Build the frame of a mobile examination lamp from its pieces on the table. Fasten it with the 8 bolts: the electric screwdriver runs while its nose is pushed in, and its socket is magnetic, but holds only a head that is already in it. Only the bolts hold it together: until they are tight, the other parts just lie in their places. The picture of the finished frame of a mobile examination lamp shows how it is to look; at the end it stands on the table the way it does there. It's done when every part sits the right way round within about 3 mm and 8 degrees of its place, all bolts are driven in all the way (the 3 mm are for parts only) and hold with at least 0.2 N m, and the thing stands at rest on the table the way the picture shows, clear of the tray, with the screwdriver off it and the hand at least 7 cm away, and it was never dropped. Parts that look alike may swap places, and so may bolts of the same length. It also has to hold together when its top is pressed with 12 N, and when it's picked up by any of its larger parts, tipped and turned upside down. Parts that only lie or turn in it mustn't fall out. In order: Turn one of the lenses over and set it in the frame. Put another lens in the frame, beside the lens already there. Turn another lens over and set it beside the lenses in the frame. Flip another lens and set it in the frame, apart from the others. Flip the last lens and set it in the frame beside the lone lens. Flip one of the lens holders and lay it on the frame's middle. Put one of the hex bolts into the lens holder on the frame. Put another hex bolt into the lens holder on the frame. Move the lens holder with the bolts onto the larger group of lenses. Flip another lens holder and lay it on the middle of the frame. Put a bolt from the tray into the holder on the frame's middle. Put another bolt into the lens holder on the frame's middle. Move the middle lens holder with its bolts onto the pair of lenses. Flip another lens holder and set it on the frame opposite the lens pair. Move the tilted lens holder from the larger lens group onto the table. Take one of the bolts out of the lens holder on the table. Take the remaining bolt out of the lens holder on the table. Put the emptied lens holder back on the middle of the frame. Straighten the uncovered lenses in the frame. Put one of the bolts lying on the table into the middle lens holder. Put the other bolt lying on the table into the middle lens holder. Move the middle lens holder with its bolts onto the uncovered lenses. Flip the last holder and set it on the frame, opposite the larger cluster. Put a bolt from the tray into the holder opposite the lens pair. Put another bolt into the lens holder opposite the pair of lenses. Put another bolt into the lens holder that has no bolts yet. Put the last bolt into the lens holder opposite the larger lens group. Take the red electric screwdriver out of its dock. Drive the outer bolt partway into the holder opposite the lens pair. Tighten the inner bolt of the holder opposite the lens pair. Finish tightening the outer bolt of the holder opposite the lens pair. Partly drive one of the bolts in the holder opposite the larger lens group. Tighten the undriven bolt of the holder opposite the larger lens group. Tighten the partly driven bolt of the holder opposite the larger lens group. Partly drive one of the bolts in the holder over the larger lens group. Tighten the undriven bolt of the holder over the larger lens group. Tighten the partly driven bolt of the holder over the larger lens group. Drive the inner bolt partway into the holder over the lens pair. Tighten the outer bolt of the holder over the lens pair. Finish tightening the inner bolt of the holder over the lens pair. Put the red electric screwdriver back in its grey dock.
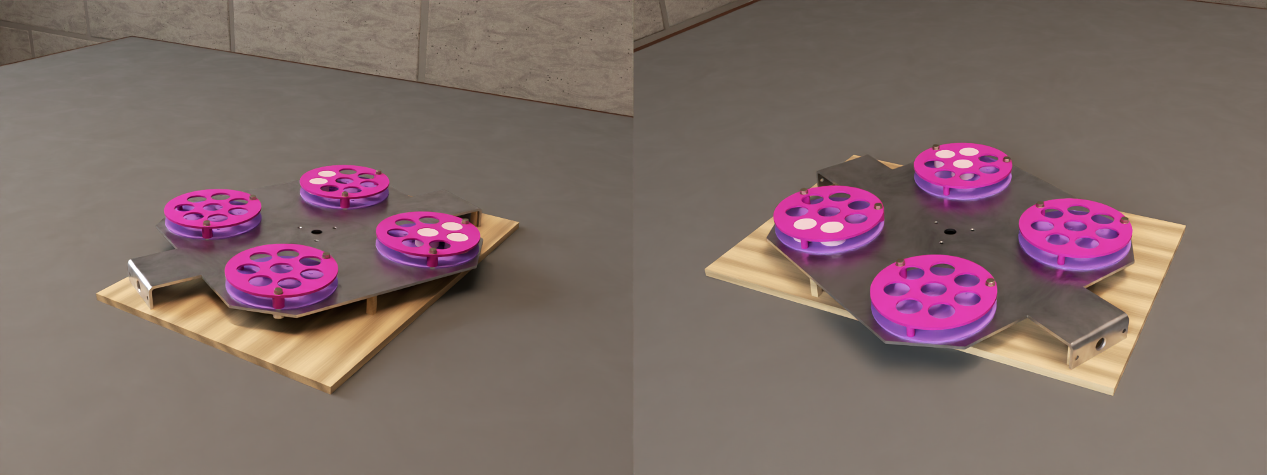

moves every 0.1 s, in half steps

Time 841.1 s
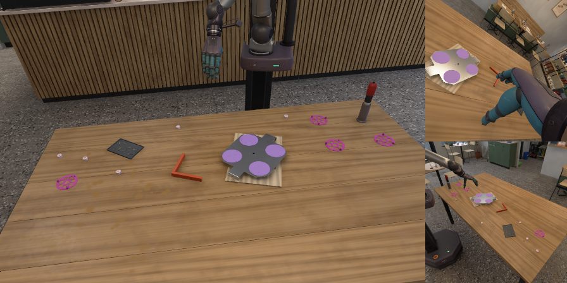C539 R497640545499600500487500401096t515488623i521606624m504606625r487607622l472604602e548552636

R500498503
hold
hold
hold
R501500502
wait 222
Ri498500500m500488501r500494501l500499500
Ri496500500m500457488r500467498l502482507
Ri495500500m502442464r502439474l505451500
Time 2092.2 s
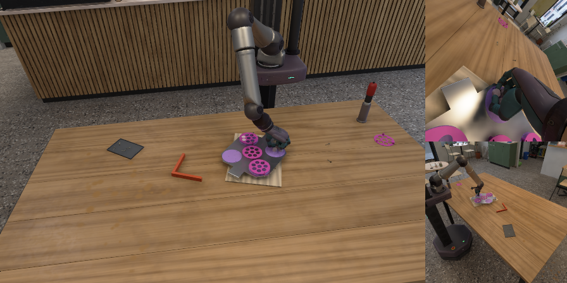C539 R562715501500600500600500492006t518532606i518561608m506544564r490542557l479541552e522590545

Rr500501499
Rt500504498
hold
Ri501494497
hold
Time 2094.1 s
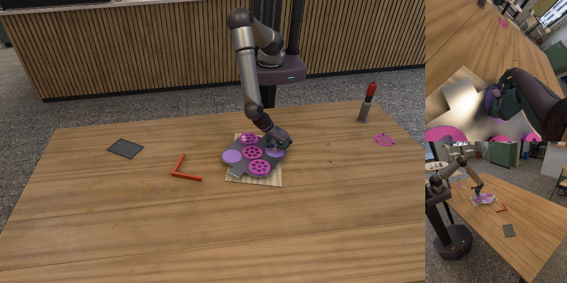C539 R563715501500600500600500492018t517524606i517571608m506544574r490540566l479539559e522590545

Ri500498500
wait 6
Rt501504500i501495500
hold
Ri501495500
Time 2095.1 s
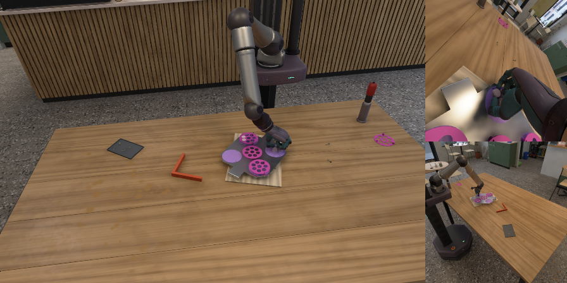C539 R563715501500600500600500492012t517527606i518566608m506544574r490540566l479539559e522590545

Rt500502500i500495500
Rt500502500i500495500
Rt500502500i500495500
Rt500499500i500499499
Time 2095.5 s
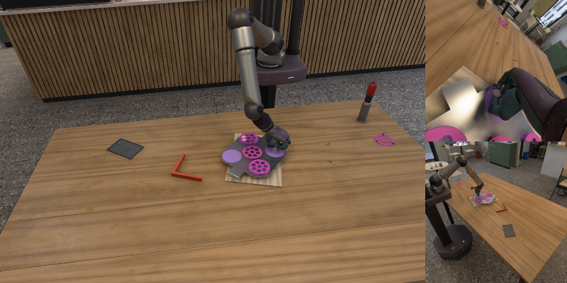C539 R563715501500600500600500492008t518529606i518562608m506544574r490540566l479539559e522590545

Rt500501499i501497498m500500499r500500499l500500499
Rt500503499i501496498m500500497r500500497l500500497
hold
Rm500500497r500500497l501500497
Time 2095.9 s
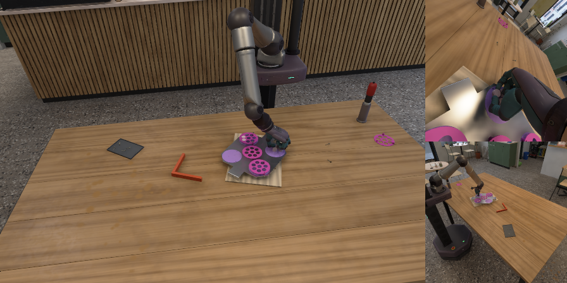C539 R563715501500600500600500492007t518531606i518561608m506544572r490540563l479539557e522590545

Rm500500497r500500497
Rm500500497l500501498
Rm500500497r500501497
Rm500500497l500501499
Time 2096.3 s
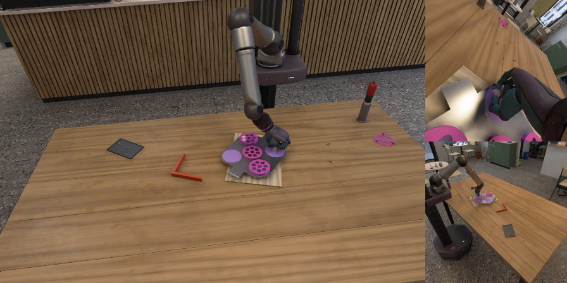C539 R563715501500600500600500492007t518531606i518561608m506544568r490541560l479540554e522590545

Rl500501499
Rr500501499
Rm500501499
Rt500502498i501494497r500501499l500500499
Rm500501499r500501498
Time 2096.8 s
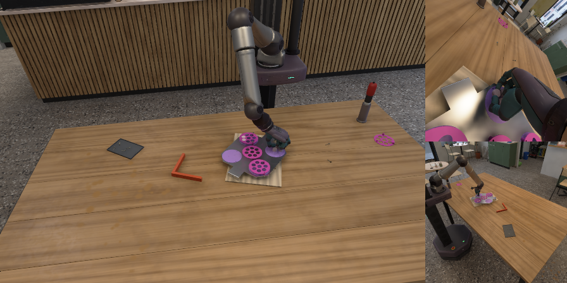C539 R563715501500600500600500492007t518531606i518561608m506545565r490542558l479541553e522590545

Rm500500498l500501499
Rl500501499
Rr500500499
Rl500500499
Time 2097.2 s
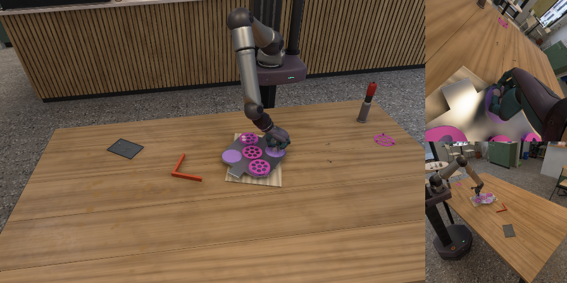C539 R563715501500600500600500492007t518531606i518561608m506545563r490543556l479542551e522590545

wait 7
Rt500502499i501496498
Rt500501500i500498500
Rt500499500i500501500
Rt500496500i500503500
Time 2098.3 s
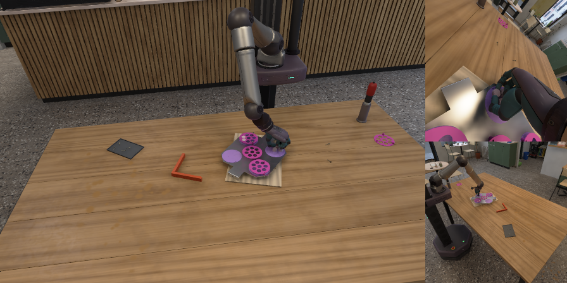C539 R563715501500600500600500492007t518531606i518561608m506545563r490543556l479542551e522590545

Rt500494500i500506499
Rt499494500i499508500m500499505r500498504l500498504
Rt499497500m500500506r500499505l501497505
Rm500500506r500499505l501498505
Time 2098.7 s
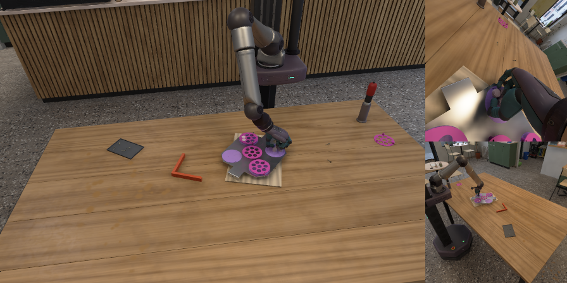C539 R563715501500600500600500492016t517525606i518568608m506544566r490541558l479540553e522590545

Ri499501500m500500506r500499505l500500505
Rr500499505
Rm500500503
Rl500500501
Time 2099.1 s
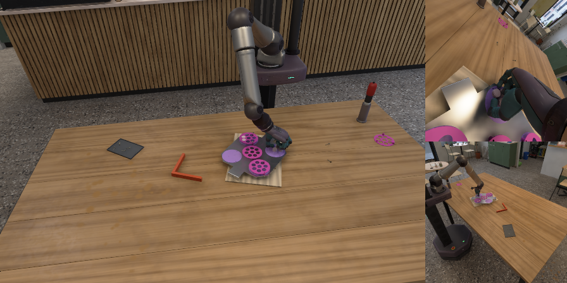C539 R563715501500600500600500492017t517524606i517570608m506544574r490540566l479540559e522590545

hold
hold
hold
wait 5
Rt501505500i501495500
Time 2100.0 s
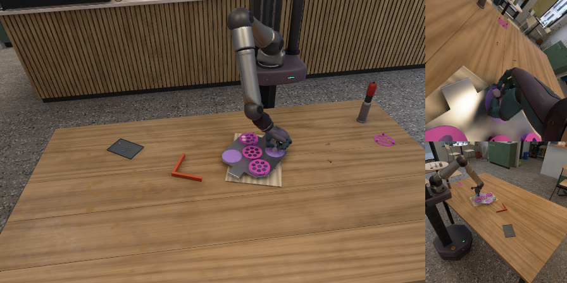C539 R563715501500600500600500492017t517525606i517570608m506544574r490540566l479539560e522590545

hold
Rt500504500i500495500
Ri501495500
Ri501495500
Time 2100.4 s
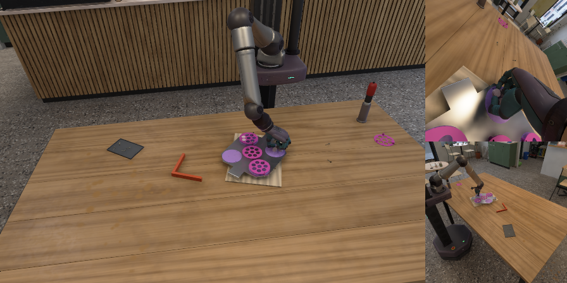C539 R563715501500600500600500492009t518529606i518564608m506544574r490540566l479539560e522590545

Rt500502500i501495500
Rt500500499i500499499
Rt500503499i500496498m500500497r500500498l500500498
Rr500500497
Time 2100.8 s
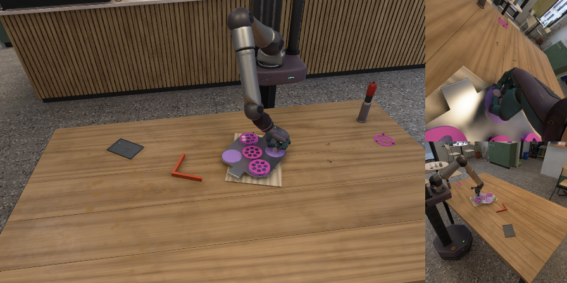C539 R563715501500600500600500492008t517530606i518561608m506544573r490540565l479539559e522590545

Rm500500497r500500497l500500497
Rm500500497r500500497
Rm500500497r500500497l500500498
Rm500500497r500500497l500501498
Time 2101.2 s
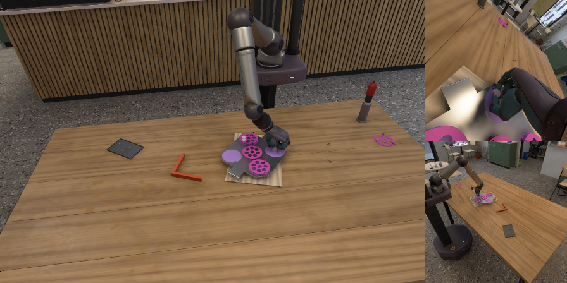C539 R563715501500600500600500492007t517531607i518561608m506544568r490540561l479539556e522590545

Rt500503499i501494498m500500497r500501498l500501498
Ri501495498r500501498l500501498
hold
Rr500501499
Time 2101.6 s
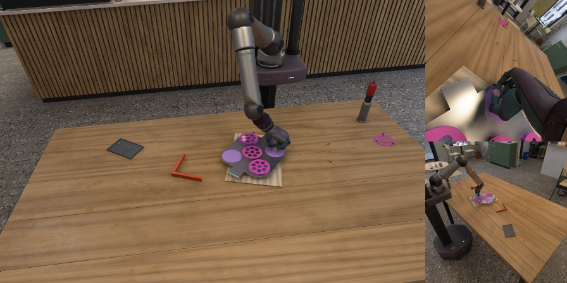C539 R563715501500600500600500492006t517531607i518561608m506544566r490541558l479541553e522590545

hold
Ri501495498
hold
Rt501504498i501494498m500501499r500500499l500500499
Ri501494497m500501498r500501499l500501498
Rr500501498
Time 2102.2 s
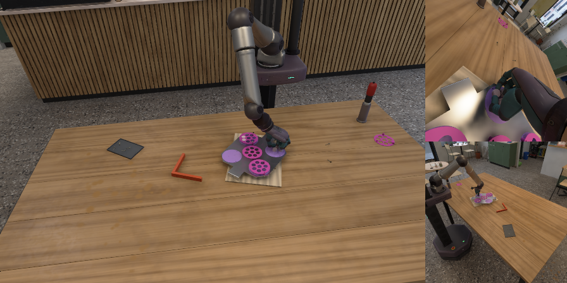C539 R563715501500600500600500492006t518531607i518560608m506545565r490542557l479541552e522590545

Rm500500498
hold
Rt500505498i501493497
hold
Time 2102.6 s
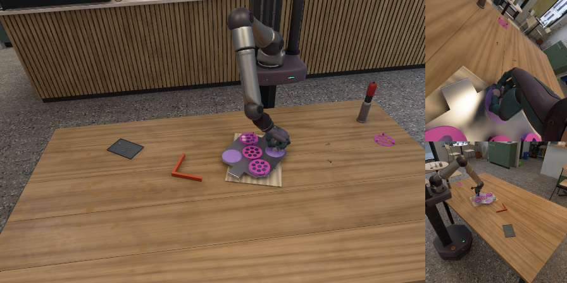C539 R563715501500600500600500492006t518532607i518560608m506545563r490543556l479542551e522590545

hold
hold
hold
hold
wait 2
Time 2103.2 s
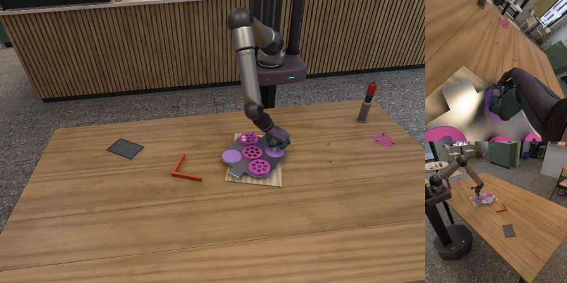C539 R563715501500600500600500492006t518532607i518560608m506545563r490543556l479542551e522590545

Rt500503498i501496498
Rt500501500i500499500
Rt500498500i500502500
Rt500496501i499504500
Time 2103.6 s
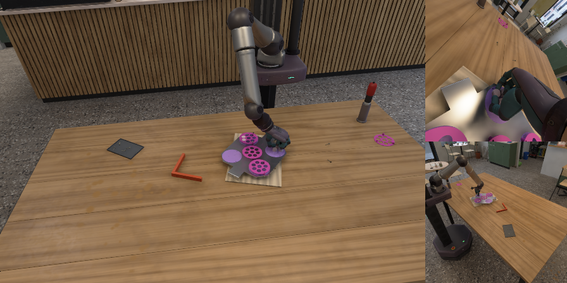C539 R563715501500600500600500492007t518531607i518561608m506545563r490543556l479542551e522590545

Rt500493501i499508500m500500501r500500501l500500501
R501498502t500494500i499510500m500499505r500498505l500498504
Rt499495499i499508499m500498507r500497506l500498505
Rm500499507r500498506l500498505
